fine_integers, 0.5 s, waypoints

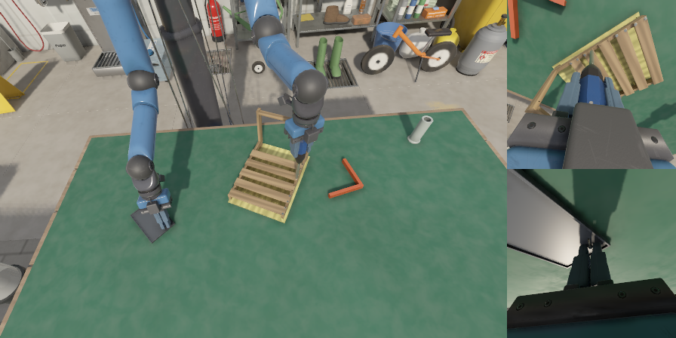R 518 -413 20, 42 -13 -90, 31 95 0, 7. L 645 50 223, -1 0 -100, -13 -99 0, 34. Base. Camera 994 -290 802, -52 26 -81, 53 85 -6
51830,-41276,1991,4174,26602,-959,683,64512,5018,22302,-31332,2003,156,3381,0,0,0

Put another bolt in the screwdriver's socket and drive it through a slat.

51789,-41283,1953,4178,26608,-969,550,64465,5013,22428,-31325,2000,152,2327,-7,4,2
